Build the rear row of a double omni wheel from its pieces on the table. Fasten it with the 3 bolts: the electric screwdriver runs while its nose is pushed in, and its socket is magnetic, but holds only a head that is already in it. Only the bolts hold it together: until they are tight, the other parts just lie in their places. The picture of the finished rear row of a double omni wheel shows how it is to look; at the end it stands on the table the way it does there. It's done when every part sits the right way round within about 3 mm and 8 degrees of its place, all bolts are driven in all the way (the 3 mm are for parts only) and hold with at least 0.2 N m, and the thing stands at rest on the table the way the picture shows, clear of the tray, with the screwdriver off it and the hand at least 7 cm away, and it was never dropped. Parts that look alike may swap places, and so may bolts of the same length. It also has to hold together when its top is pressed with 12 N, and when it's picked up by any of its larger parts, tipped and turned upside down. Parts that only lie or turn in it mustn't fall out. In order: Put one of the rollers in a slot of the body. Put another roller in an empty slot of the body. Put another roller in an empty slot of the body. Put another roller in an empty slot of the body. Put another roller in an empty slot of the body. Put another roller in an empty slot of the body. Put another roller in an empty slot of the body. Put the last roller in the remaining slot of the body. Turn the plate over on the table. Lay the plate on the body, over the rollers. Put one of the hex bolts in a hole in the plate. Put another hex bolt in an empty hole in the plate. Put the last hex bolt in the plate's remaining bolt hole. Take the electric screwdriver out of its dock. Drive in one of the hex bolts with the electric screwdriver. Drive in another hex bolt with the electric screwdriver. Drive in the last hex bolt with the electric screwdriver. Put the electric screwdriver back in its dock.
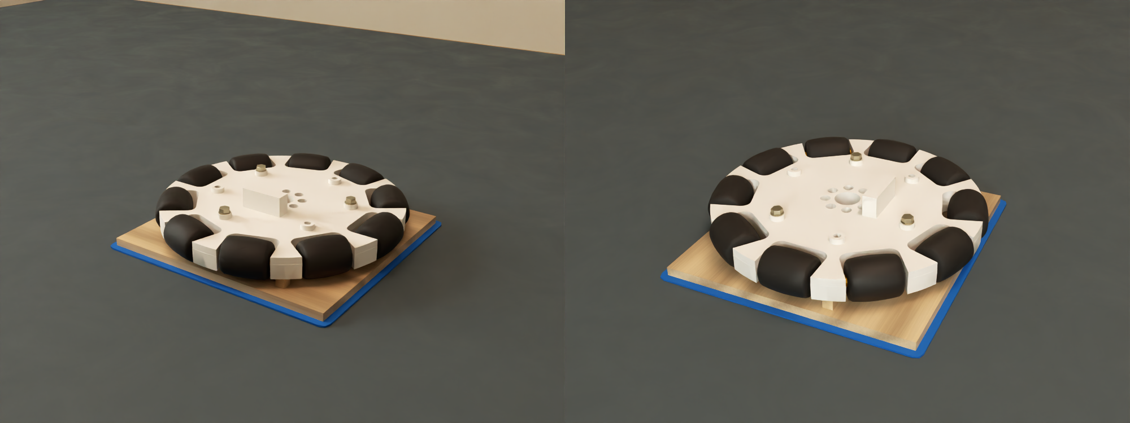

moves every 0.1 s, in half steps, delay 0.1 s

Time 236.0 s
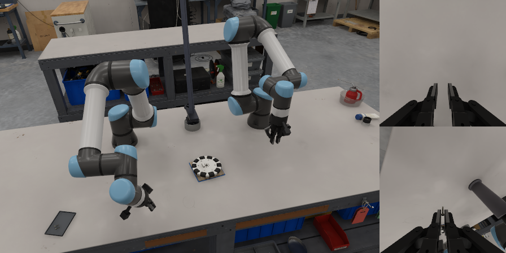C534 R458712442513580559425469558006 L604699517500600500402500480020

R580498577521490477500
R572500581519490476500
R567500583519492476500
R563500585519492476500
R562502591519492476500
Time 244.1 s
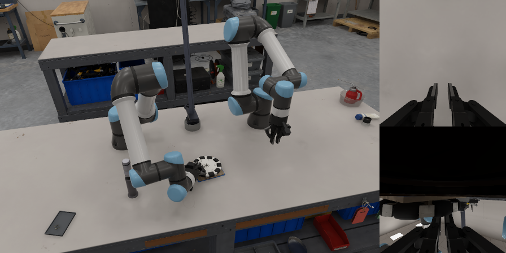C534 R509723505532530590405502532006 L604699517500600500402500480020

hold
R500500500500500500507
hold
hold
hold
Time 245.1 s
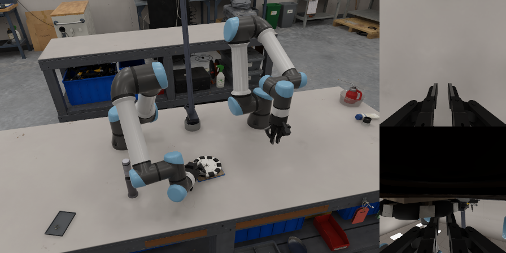C534 R509723505532530590405502533013 L604699517500600500402500480020

R500500500
R499496497
R498492496
R496490495
R499492495
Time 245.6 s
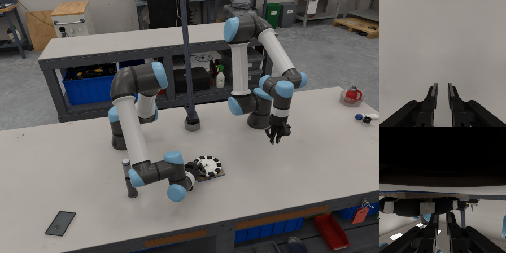C534 R508722504532530590405502532013 L604699517500600500402500480020

R500492496
R499490497
R499490497
R499490497
R499490497
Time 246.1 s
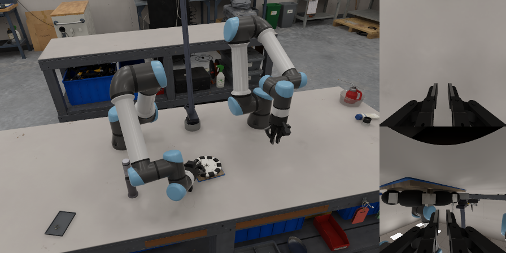C534 R508719503532530590405502532013 L604699517500600500402500480020

R498490496
R499490497
R499492497
hold
hold
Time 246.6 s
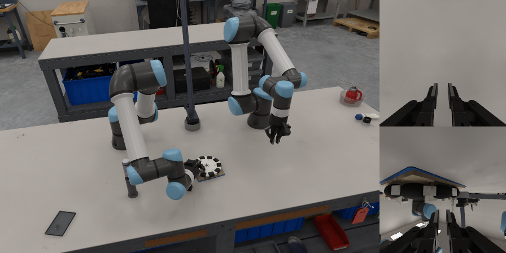C534 R508717502532530590405502532013 L604699517500600500402500480020

hold
hold
hold
hold
hold
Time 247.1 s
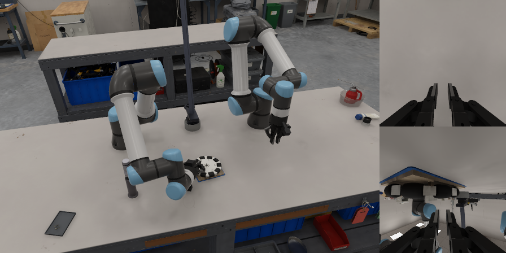C534 R508717502532530590405502532013 L604699517500600500402500480020

hold
hold
hold
hold
hold
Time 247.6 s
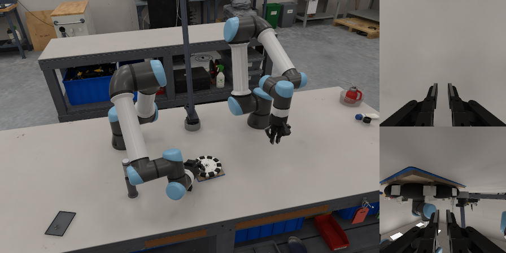C534 R508717502532530590405502532013 L604699517500600500402500480020

hold
hold
hold
hold
hold
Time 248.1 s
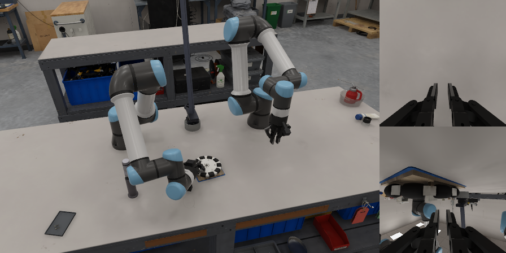C534 R508717502532530590405502532013 L604699517500600500402500480020

hold
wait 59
R497494498
R491484492498500499500
R478474478492498498500
R458468458486496496500
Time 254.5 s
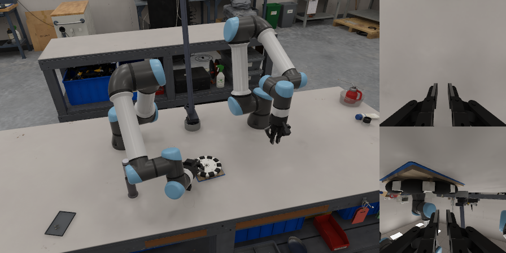C534 R506715501532531590405503532013 L604699517500600500402500480020

R439468442480496495511
R430468434478494494500
R428470430476492493500
R423474430474492493500
R421478429474492493500
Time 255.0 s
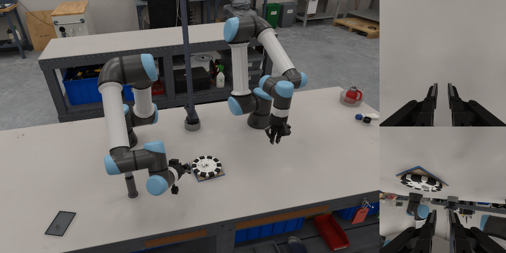C534 R489706485530546584405514526024 L604699517499600500402500480020

R422480427474490493500
R423482430474488496500
R421482433474488496500
R414484434473488495500
R409490433474486496500
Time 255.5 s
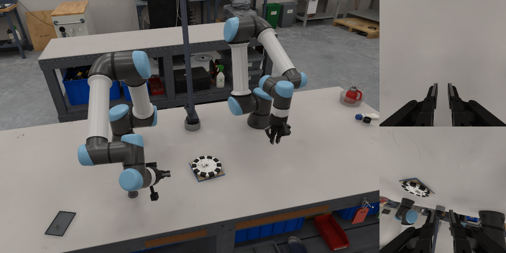C534 R467701466526564572404525513024 L604699517499600500402500480020

R410496436473486498500
R411500442473486498500
R411502446473486498500
R407506446473484498500
R401510447472484500500
